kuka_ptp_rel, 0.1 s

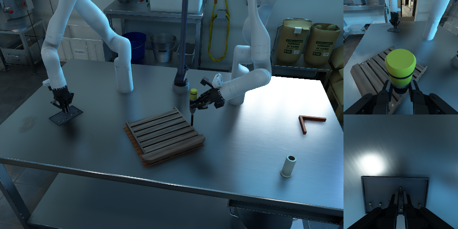R joints -29 35 13 120 -17 27 -62, 355 -562 38, 0 0 -100, -89 45 0, 8. L joints -3 32 7 120 -61 68 -27, 391 130 185, -11 -80 -59, -99 15 -1, 31. Camera 1415 218 914, -78 -15 -61, -19 98 0

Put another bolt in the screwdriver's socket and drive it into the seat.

R: PTP_REL {A1 -0.14, A2 0.44, A3 -0.26, A4 -0.09, A5 0.03, A6 -0.36, A7 0.41}
R: GRIP(8.8)
L: GRIP(0.4)
